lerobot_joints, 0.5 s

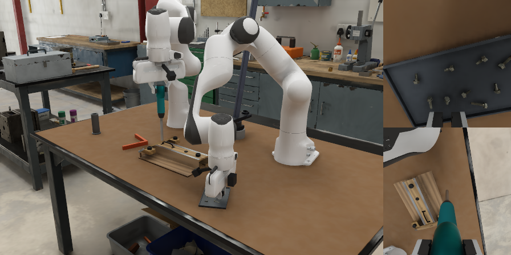R joints 44 20 -4 87 1 73 -35, 561 79 363, 0 0 -100, 97 -26 0, 35. L joints 54 42 -48 132 62 34 65, 549 370 29, 0 0 -100, -95 -32 0, 9. Camera 1456 1135 686, -67 -67 -33, -70 71 -1
{"right_j1.pos": 44.4, "right_j2.pos": 20.2, "right_j3.pos": -3.8, "right_j4.pos": 86.7, "right_j5.pos": 1.2, "right_j6.pos": 73.0, "right_j7.pos": -34.5, "right_grip.pos": 43, "left_j1.pos": 54.2, "left_j2.pos": 41.7, "left_j3.pos": -48.2, "left_j4.pos": 132.1, "left_j5.pos": 62.3, "left_j6.pos": 33.9, "left_j7.pos": 65.4, "left_grip.pos": 11}

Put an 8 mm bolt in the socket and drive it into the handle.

{"right_j1.pos": 44.4, "right_j2.pos": 20.1, "right_j3.pos": -3.8, "right_j4.pos": 86.6, "right_j5.pos": 1.2, "right_j6.pos": 73.1, "right_j7.pos": -34.5, "right_grip.pos": 0, "left_j1.pos": 52.5, "left_j2.pos": 42.9, "left_j3.pos": -46.2, "left_j4.pos": 131.3, "left_j5.pos": 64.3, "left_j6.pos": 33.5, "left_j7.pos": 65.0, "left_grip.pos": 12}
